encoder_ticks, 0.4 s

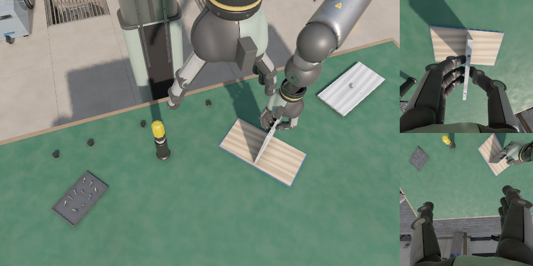R joints 133 0 -117 69 -84 49 62, 560 -7 1293, 0 0 -100, 0 100 0, 126, tips 0 -75 145, 23 74 147, 0 74 147, -23 74 147. L joints 102 40 -125 109 -61 0 15, 479 228 936, 0 0 -100, 79 62 0, 1, tips 0 10 145, 23 -9 146, 0 -9 146, -23 -9 146. Torso joints 831. Base. Camera 802 -132 1634, -46 18 -87, 33 94 2
3564,2044,720,2836,1091,2608,2748,126,0,-75,145,23,74,147,0,74,147,-23,74,147,3206,2503,620,3293,1357,2042,2214,1,0,10,145,23,-9,146,0,-9,146,-23,-9,146,831,0,0,2048

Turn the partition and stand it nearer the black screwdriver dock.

3565,2045,721,2837,1091,2607,2749,126,0,-75,145,23,74,147,0,74,147,-23,74,147,3222,2510,634,3310,1339,2051,2251,0,0,-5,138,23,-1,143,0,-2,143,-23,-1,143,832,0,0,2048
